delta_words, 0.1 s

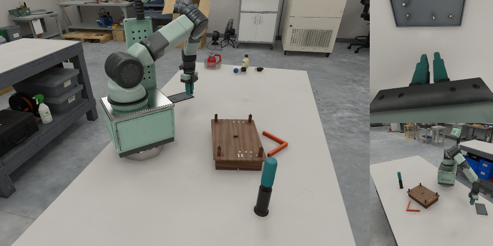R 16 625 1372, 1 100 -1, 75 0 66, 14. Camera 697, -1 52 85, 100 2 0

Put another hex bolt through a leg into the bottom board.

R left 17 down 10 away 36 tipaway 1 ccw 1
